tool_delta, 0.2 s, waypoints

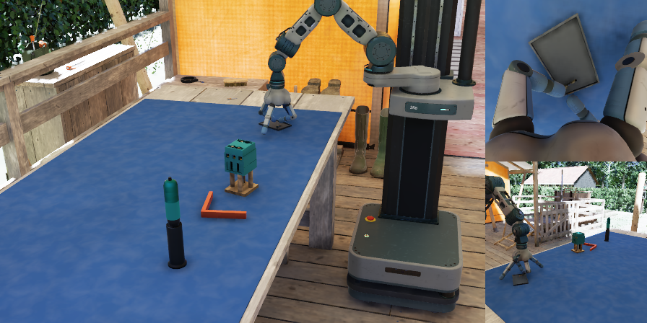R 116 809 2222, 0 100 1, 88 0 -47, 10, tips 0 -15 127, 124 0 138, 0 15 127, -124 0 138. Base. Camera 823, -1 40 92, 100 3 0

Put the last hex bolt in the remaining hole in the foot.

R500500508500500500501t500500500i501500500m500500500r500500500 B500500500
